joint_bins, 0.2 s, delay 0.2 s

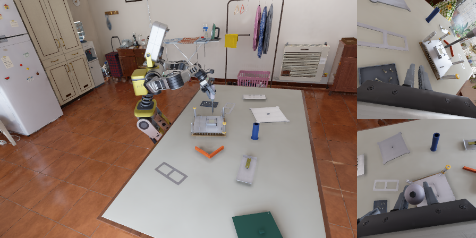R joints 120 51 -109 120 -106 81 -95, 479 -217 261, 55 -15 -82, -26 -97 0, 35. L joints 70 45 -89 101 -79 27 0, 484 28 102, 25 -79 -56, -70 -55 45, 11. Torso joints 360. Base. Camera 296 -1560 873, -6 85 -52, 100 1 -9

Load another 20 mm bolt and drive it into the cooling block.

135 144 118 124 128 120 109 34 145 114 122 122 117 169 196 26 125 128 128 128
